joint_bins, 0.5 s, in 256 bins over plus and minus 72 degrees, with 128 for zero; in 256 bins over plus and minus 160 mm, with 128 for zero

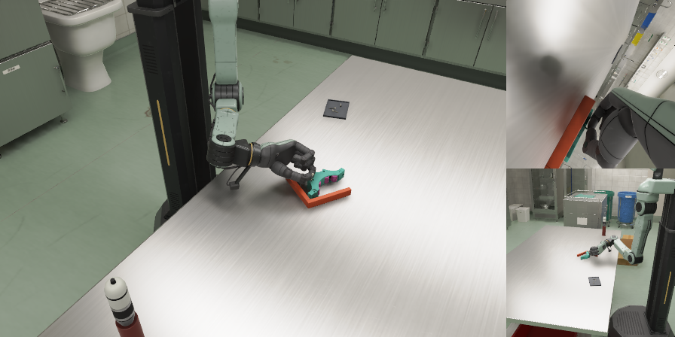R joints 65 2 100 77 -100 -166, 471 -261 801, 96 -11 -24, 9 99 -9, 0, tips 22 47 128, 25 63 131, 8 52 86, -13 49 77. Torso joints 546. Base. Camera 694 -1130 1542, -33 71 -63, 91 41 -1

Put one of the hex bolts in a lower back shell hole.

128 128 128 128 128 128 58 128 110 129 126 149 128 127 128 131 128 128 130 128 128 128 128
